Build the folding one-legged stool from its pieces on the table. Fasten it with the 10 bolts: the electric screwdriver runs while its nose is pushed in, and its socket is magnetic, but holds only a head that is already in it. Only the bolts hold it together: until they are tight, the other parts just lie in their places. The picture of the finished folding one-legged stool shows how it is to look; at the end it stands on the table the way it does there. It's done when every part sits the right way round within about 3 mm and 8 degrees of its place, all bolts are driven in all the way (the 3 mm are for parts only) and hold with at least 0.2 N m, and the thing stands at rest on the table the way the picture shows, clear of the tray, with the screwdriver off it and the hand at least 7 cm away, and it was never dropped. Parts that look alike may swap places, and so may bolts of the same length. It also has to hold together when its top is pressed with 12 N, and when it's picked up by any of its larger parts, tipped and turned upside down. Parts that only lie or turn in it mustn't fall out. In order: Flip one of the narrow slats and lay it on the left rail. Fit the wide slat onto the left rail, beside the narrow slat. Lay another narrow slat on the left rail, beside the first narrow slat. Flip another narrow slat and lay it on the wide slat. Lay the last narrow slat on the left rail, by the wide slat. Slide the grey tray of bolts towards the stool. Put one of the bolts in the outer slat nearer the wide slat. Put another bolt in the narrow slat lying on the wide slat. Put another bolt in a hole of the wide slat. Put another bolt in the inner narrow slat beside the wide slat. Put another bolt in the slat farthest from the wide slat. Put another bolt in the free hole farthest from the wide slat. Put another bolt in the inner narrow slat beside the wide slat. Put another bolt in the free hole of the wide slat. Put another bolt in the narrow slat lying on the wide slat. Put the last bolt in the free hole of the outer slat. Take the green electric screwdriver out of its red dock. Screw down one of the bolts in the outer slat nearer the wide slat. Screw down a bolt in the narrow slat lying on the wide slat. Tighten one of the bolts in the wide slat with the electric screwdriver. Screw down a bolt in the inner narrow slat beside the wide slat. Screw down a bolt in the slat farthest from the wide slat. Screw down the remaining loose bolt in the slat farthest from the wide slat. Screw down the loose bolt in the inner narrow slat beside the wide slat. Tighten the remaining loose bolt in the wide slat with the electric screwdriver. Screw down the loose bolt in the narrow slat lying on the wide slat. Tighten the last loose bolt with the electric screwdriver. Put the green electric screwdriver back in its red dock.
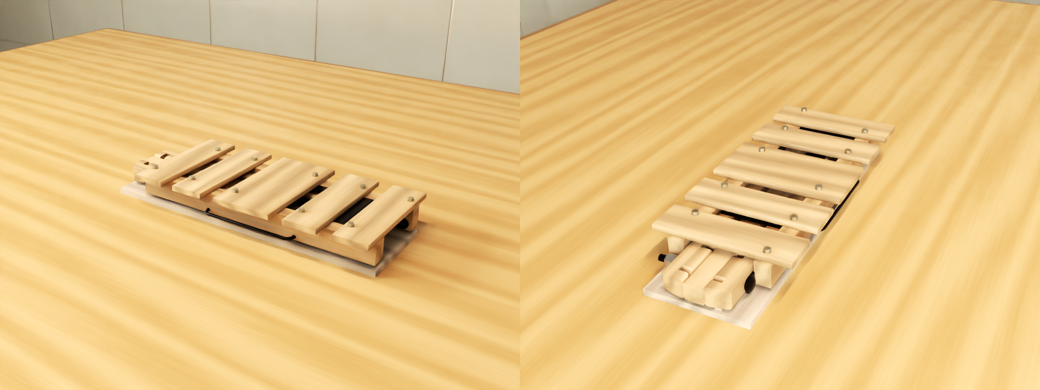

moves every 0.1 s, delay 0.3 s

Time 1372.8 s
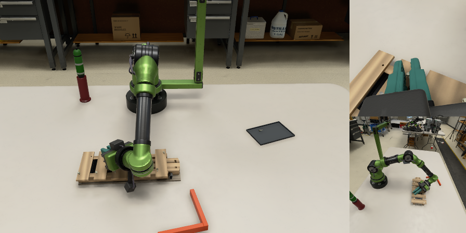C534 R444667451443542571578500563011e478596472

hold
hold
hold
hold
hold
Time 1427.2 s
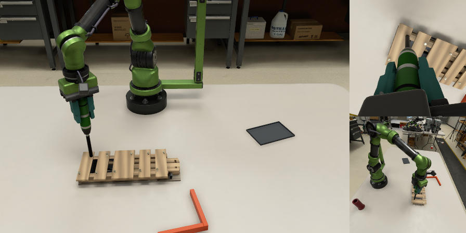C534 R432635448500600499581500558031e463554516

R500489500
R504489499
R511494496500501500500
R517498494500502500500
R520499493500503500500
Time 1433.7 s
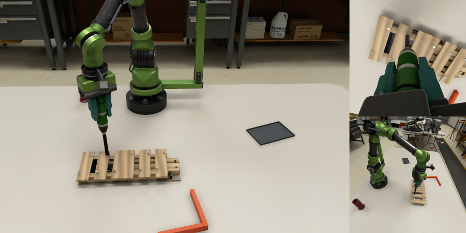C534 R445633449500600499581500558031e466552520

hold
hold
hold
R501505501
R501507500
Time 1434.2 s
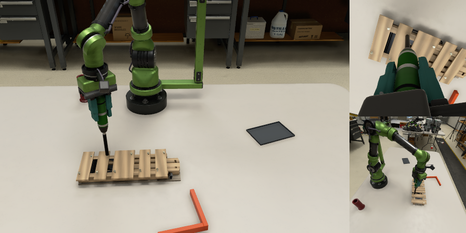C534 R445633449500600499581501558031e466552520

R501508500
hold
R501507501
hold
R500507501
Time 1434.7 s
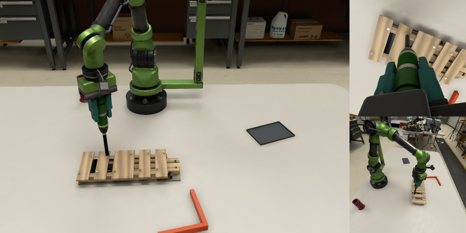C534 R445634449500600500581500558031e466552520

hold
hold
hold
hold
hold
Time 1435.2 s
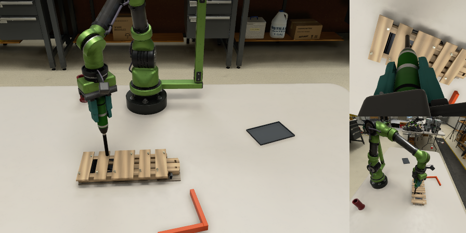C534 R445634449500600500581500558031e466552520

R500507502
hold
hold
hold
hold
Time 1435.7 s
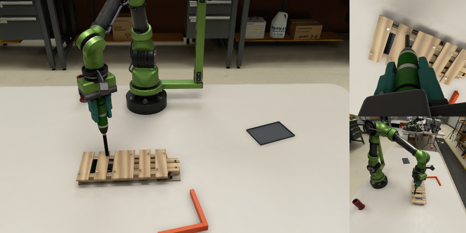C534 R445634449500600500581500558031e466552520

hold
hold
hold
hold
hold
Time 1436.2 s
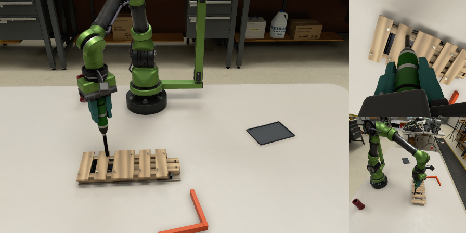C534 R445635449500600499581500558031e466552520

hold
hold
hold
hold
hold
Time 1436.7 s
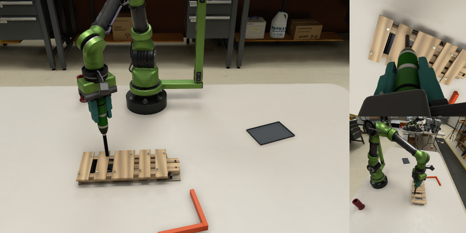C534 R445635449500600499581500559031e466552520

hold
hold
hold
hold
hold
hold
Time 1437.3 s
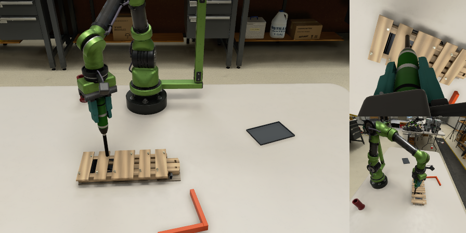C534 R445635449500600499581500558031e466552520

hold
hold
hold
hold
hold
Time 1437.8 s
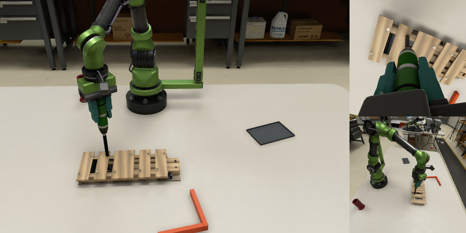C534 R445635449500600499581501558031e466552520

hold
hold
hold
hold
hold
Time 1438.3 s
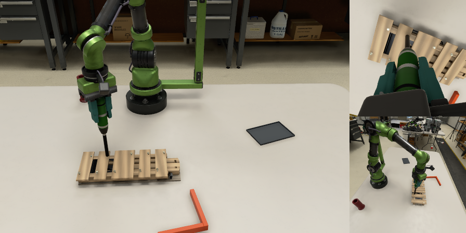C534 R445635449500600499581501558031e466552520

hold
hold
hold
hold
hold
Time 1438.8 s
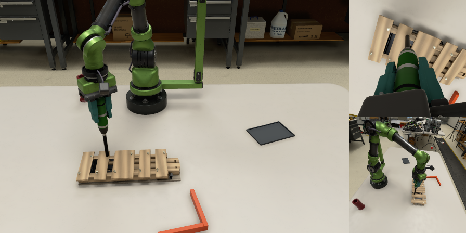C534 R445635449500600499581501558031e466552520

hold
hold
hold
hold
hold
